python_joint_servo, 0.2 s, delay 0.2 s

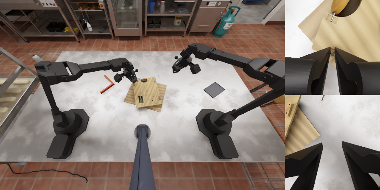R joints 34 5 100 1 65 -7, 397 -240 904, 13 11 -99, 64 -77 0, 30. L joints 51 27 84 1 58 -10, 376 69 822, 11 -17 -98, -87 -49 -1, 6. Head 0 60. Camera -93 0 1412, 50 0 -87, 0 -100 0
right.servo_j([0.589, 0.083, 1.750, 0.021, 1.139, -0.116])
right.gripper.move(0.030)
left.servo_j([0.897, 0.472, 1.462, 0.021, 1.006, -0.174])
left.gripper.move(0.006)
head.move(0.001, 1.046)

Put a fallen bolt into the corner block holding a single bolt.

right.servo_j([0.589, 0.083, 1.750, 0.021, 1.139, -0.131])
left.servo_j([0.897, 0.472, 1.464, 0.021, 1.007, -0.174])
left.gripper.move(0.021)
